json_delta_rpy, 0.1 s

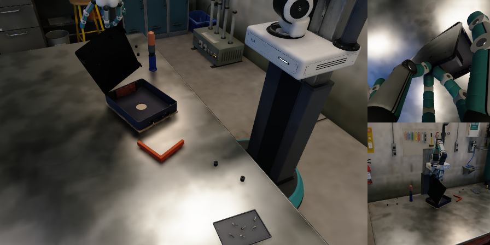R 684 -289 380, 5 -26 -97, -30 92 -26, 5, tips 0 -6 145, 89 -29 145, 8 10 145, -8 10 145, -89 -29 145. Base. Camera 869 767 773, -34 -68 -65, -91 42 2

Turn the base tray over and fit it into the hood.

{"arm": {"position": {"x": -9.4, "y": -5.5, "z": -1.9}, "rotation": {"roll": 0.4, "pitch": -0.2, "yaw": 0.1}, "grip": 0.04}}
